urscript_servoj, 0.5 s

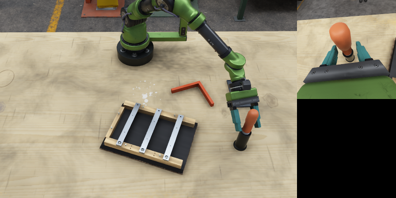R joints -30 45 25 89 -113 47 -82, 500 393 121, 80 18 -58, 21 -98 0, 58. Camera 1101 52 983, -64 1 -77, 1 100 0
servoj([-0.5264, 0.7800, 0.4371, 1.5455, -1.9673, 0.8127, -1.4372])
rq_move(97)

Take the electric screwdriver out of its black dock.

servoj([-0.5268, 0.7793, 0.4340, 1.5499, -1.9802, 0.8083, -1.4267])
rq_move(206)
